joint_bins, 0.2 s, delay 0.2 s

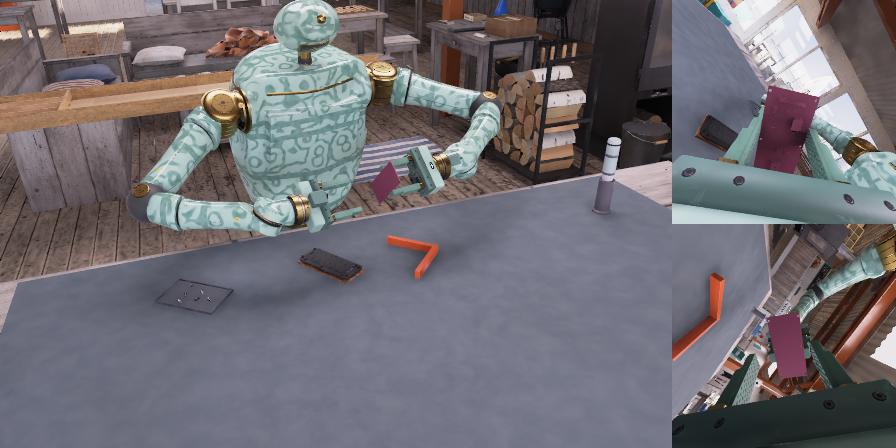R joints 62 56 -64 115 -39 42 122, 461 -65 924, 1 100 -4, -75 3 66, 65. L joints 87 51 -89 109 -12 38 -71, 490 28 954, -2 -100 0, -71 1 70, 55. Torso joints 196. Base. Camera 1531 -666 1503, -78 41 -47, 48 87 -5

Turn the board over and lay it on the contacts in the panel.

146 130 117 131 93 132 117 151 128 137 127 126 126 142 123 114 128 128 128 128
